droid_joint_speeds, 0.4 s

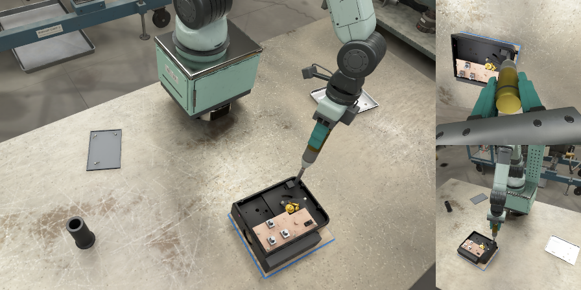R joints -11 26 -1 115 -11 38 4, 435 18 245, 6 -12 -99, -26 96 -13, 33. Camera 662 -489 829, -46 40 -80, 57 82 8

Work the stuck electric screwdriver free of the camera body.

[0.00, -0.01, 0.00, 0.00, 0.00, 0.01, 0.00, 0.99]
